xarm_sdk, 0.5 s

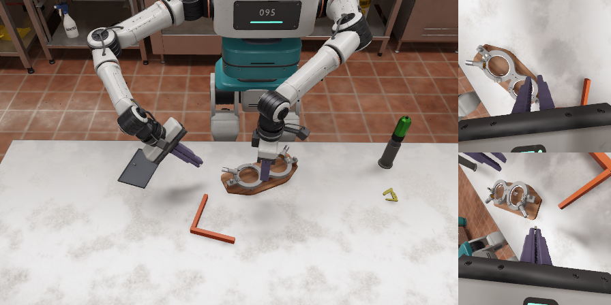R 473 -218 87, -12 60 -79, 45 -68 -59, 2. L 544 -17 112, 0 -1 -100, 98 -19 0, 14. Base. Camera 1245 -138 984, -67 2 -74, 2 100 0
right.set_servo_cartesian([473.0, -218.1, 86.9, -143.3, -10.8, 25.6])
right.set_gripper_position(12)
left.set_servo_cartesian([543.7, -17.4, 111.7, 180.0, 0.3, 79.0])
left.set_gripper_position(92)
base.move(0.0, 0.0, 0.0)

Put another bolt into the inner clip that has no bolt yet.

right.set_servo_cartesian([522.1, -130.8, 86.7, -155.4, -39.3, 56.6])
right.set_gripper_position(0)
left.set_servo_cartesian([558.1, -19.5, 115.2, 179.9, 0.4, 88.9])
